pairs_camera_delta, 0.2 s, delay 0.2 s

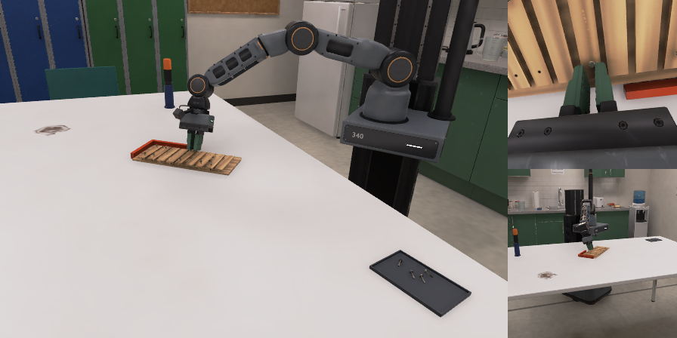R -190 -72 1217, -13 99 9, -96 -14 24, 11. Base. Camera 469, 3 -91 -41

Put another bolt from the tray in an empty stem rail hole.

position x=+1 y=-5 z=-2 | base forward=+0 left=+0 turn_left=+0.0
